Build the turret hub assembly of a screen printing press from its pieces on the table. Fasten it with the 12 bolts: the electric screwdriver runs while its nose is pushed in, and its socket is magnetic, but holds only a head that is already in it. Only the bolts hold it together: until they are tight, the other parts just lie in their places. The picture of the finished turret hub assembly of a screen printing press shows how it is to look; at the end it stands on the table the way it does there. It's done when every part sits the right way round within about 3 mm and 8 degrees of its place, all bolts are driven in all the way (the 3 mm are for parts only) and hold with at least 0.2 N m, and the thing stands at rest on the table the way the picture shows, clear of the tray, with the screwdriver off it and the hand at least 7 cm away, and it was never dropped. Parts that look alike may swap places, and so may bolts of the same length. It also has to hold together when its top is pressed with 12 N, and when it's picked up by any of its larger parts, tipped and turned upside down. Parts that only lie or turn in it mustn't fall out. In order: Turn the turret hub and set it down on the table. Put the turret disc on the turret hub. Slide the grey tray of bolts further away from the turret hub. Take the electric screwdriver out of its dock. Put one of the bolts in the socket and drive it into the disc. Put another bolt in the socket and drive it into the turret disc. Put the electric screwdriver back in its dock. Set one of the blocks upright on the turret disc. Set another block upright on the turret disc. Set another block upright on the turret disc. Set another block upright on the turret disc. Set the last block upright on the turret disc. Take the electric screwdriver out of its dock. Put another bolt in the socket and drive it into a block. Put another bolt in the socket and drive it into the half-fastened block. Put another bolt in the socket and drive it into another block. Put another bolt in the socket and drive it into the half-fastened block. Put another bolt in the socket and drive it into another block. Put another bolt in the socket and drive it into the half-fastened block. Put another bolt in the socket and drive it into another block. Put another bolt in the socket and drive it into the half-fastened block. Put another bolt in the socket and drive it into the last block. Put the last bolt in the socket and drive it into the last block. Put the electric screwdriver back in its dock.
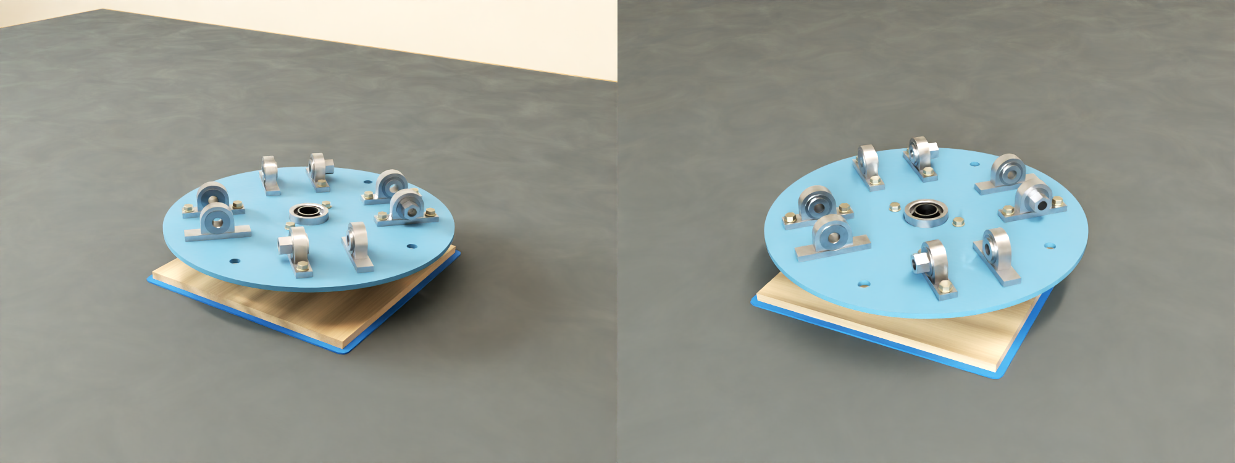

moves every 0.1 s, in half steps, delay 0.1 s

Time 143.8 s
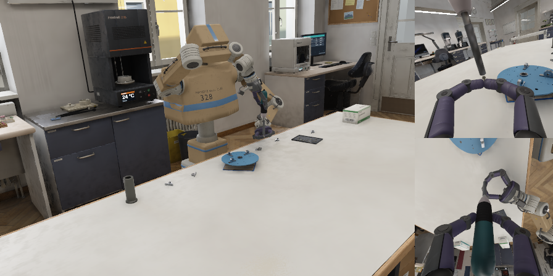C518 R563597654539591516467498594024t500480645i500521646e479530639 L562636654490500401403523510000t500507629i500494630e595622771

hold
hold
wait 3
L497496500499500499500
L497494500498500491500
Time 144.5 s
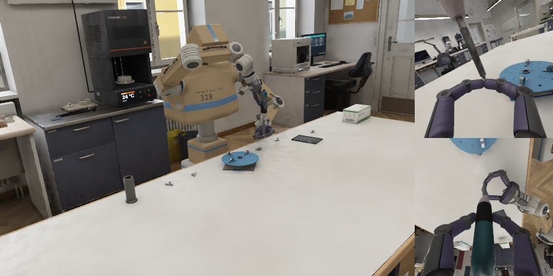C518 R563597654539591516467498594024t500480645i500521646e479530639 L562635654490500400405529510000t500507629i500494630e596622771

L499494501498500486500
L497492503499500487500
hold
L499496501
